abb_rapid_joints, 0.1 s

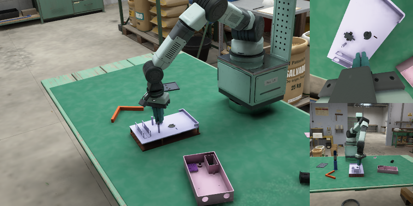R joints -27 57 -29 94 32 43 126, 500 19 102, -8 -6 -99, -61 79 0, 6. Camera 1069 1182 854, -38 -80 -46, -88 46 -8
MoveAbsJ [-26.6,56.5,-28.9,94.2,31.6,43.0,125.7], vmax, fine, tool0;
g_MoveTo 6.1;

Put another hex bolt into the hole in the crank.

MoveAbsJ [-27.3,55.0,-30.0,95.4,31.9,43.9,127.6], vmax, fine, tool0;
g_MoveTo 0.1;
